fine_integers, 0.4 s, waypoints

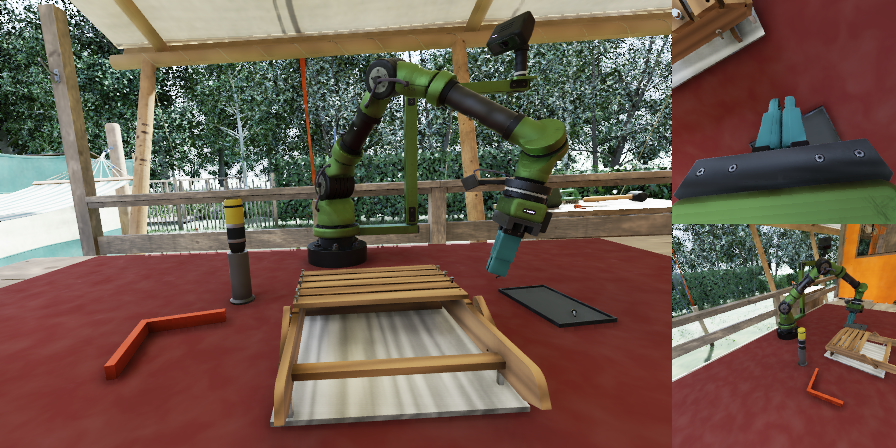R 324 296 68, -5 -28 -96, -98 21 -1, 6. Camera 864 39 243, -99 -4 -16, -4 100 -5
32396,29637,6813,18329,-22663,2734,606

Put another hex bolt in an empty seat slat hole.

32669,26884,8053,11541,-28451,580,0
